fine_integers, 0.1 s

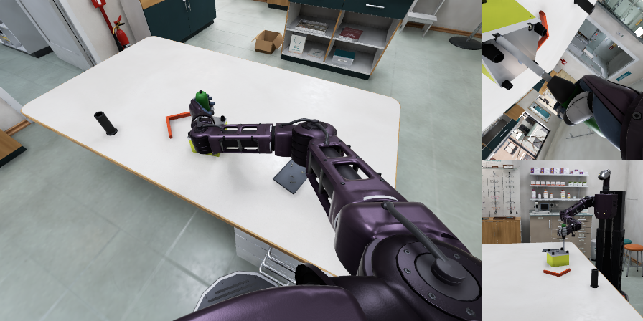R 665 -94 983, 70 -70 -15, 70 71 -8, 0, tips 12 37 100, 18 38 103, 5 28 99, -10 38 102, -24 40 91. Base. Head -18 54. Camera 121 -24 1407, 56 -18 -81, -31 -95 0
66482,-9404,98303,6076,16560,-6404,0,1238,3686,9972,1762,3806,10345,493,2808,9915,-1014,3821,10222,-2412,4022,9070,0,0,0,-3158,9411

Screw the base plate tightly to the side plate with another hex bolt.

67192,-10182,97974,6293,17184,-6231,0,1842,6143,8671,1371,973,8217,541,2579,9745,-1011,3882,10215,-2426,3752,8950,-5,-5,0,-3154,9412
